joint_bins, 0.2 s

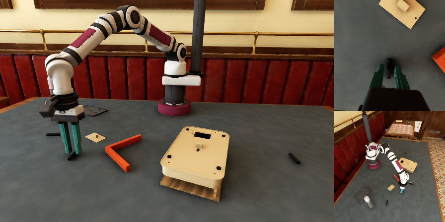R joints 35 61 65 -15 61 130, 435 -298 23, 3 0 -100, 4 100 0, 20. Camera 898 12 334, -93 -5 -35, -6 100 1

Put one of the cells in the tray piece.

126 136 116 122 138 127 65
